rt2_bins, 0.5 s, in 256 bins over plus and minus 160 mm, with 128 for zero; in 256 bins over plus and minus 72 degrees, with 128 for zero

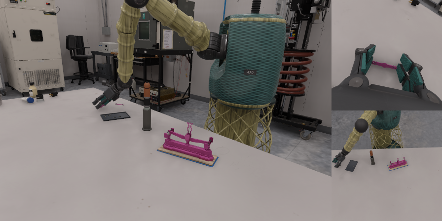R 234 -841 38, -6 -75 -65, -100 8 0, 67. Camera 1378 -160 429, -92 -22 -32, -24 97 3

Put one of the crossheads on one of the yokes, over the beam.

0 128 128 137 128 128 128 116
